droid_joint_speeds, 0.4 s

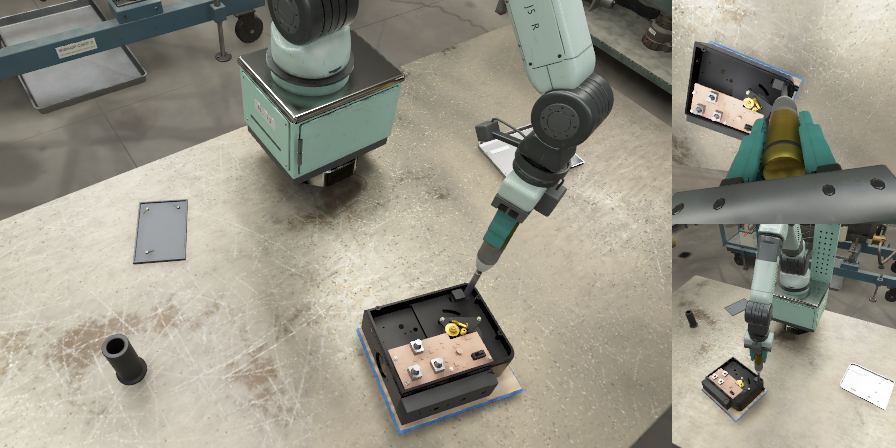R joints -7 31 1 107 -8 42 -2, 464 11 237, 2 -8 -100, -26 96 -8, 33. Camera 662 -489 829, -46 40 -80, 57 82 8

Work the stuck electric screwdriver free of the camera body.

[-0.05, -0.03, -0.03, 0.06, -0.03, -0.06, 0.06, 1.00]
